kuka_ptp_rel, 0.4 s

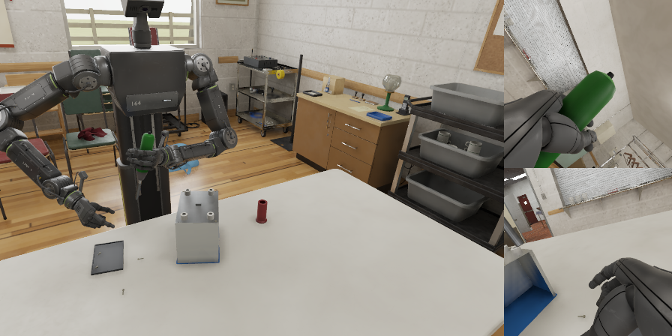R joints -29 62 -22 109 24 7 83, 348 -238 137, 17 81 -56, 98 -21 -1, 47, tips 13 -2 104, 12 80 104, 5 36 62, -8 34 56, -18 32 50. L joints 22 15 -67 105 79 22 38, 399 -164 386, -1 -94 35, -99 -4 -15, 0, tips 14 -45 102, 17 -65 105, 4 -38 104, -10 -50 102, -23 -50 91. Torso joints 858. Base. Camera 1340 -369 791, -74 51 -44, 54 84 5

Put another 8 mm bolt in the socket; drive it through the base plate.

R: PTP_REL {A1 -3.09, A2 1.78, A3 2.06, A4 3.42, A5 -4.75, A6 -13.89, A7 -5.04}
R: GRIP(48.1)
